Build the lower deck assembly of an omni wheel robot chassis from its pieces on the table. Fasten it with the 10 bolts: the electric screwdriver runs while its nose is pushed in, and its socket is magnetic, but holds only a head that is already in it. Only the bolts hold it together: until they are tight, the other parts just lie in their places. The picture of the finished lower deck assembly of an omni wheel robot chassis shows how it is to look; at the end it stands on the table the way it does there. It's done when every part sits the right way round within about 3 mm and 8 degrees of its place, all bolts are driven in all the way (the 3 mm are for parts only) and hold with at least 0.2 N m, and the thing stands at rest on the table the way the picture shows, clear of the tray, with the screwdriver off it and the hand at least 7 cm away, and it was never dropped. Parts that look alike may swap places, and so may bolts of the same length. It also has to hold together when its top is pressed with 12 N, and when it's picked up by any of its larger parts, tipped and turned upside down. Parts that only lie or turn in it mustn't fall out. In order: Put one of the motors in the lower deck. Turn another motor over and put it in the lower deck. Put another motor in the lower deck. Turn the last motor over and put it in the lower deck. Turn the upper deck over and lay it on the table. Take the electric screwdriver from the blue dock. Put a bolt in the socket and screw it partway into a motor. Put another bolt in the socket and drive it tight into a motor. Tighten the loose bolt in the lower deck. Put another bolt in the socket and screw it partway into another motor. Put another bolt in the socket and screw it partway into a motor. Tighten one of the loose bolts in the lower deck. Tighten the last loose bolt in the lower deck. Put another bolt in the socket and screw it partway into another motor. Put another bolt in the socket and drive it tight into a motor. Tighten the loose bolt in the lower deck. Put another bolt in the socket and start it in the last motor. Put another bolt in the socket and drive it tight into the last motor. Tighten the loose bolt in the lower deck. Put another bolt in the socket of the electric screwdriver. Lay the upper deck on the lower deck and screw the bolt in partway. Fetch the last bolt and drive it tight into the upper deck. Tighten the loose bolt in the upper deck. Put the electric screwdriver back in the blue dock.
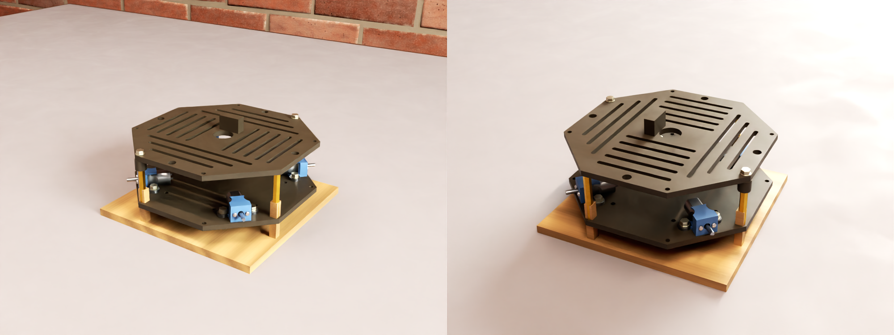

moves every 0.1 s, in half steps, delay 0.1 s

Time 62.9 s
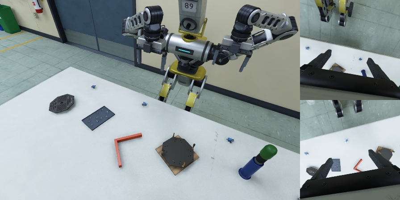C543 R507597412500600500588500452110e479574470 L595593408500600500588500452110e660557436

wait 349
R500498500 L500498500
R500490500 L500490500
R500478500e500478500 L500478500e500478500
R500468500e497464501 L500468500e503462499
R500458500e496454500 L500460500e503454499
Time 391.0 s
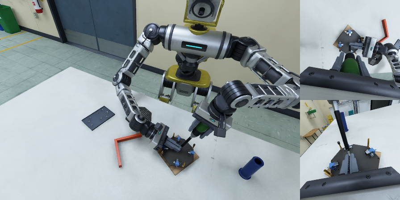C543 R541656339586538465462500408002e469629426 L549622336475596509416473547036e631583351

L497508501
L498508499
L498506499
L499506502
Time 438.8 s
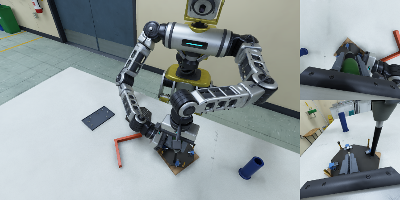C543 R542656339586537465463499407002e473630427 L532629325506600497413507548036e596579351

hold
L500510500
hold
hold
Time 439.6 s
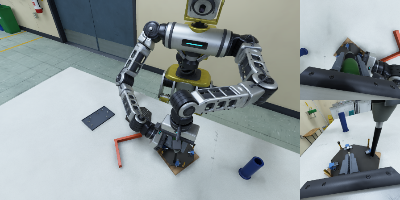C543 R542656339586537465463499407002e473630427 L532629325506600497413507548036e596579351

hold
hold
L500510500
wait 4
L500508500
L500504500
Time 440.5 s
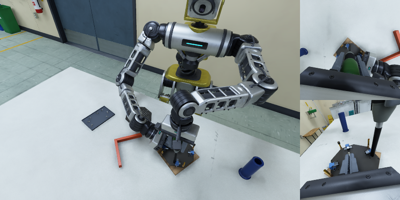C543 R542656339586537465462499407002e473630427 L532629325506600497413507548036e596579351

L500500500
L500498500
L500498500
hold
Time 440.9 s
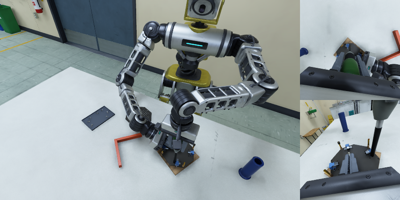C543 R542656339586537465463499407002e473630427 L532628325506600497413507548036e596579351

hold
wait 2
Le501484498
hold
hold
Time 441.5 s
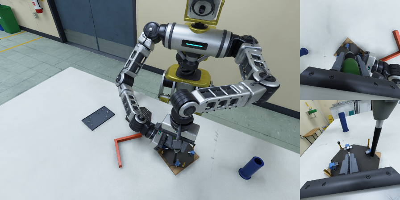C543 R542656339586537465463499407002e473630427 L532628325506600497413506549036e597577351

hold
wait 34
R499512502 L500498500
R497514501 L498494499
L498490499
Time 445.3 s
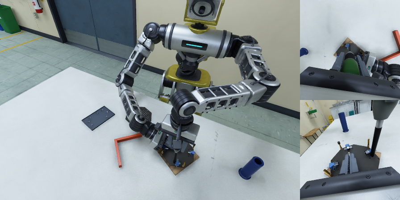C543 R542656339586537465463499407002e472631427 L532628325506600497413507549036e597577351

R497516501 L499484502
L501476498
L507468497501500505500
R499512502 L520464502505500515500
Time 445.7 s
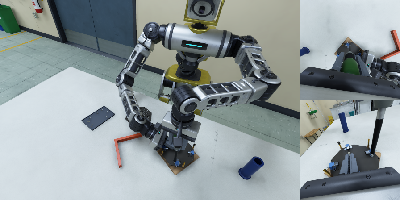C543 R542656339586536465463499407002e473631427 L532624325505600498413506549036e596575351

R499510502 L533468511507500520500
R500508500 L543480521507500523500
L551494531509500524500
L554502535510500522500
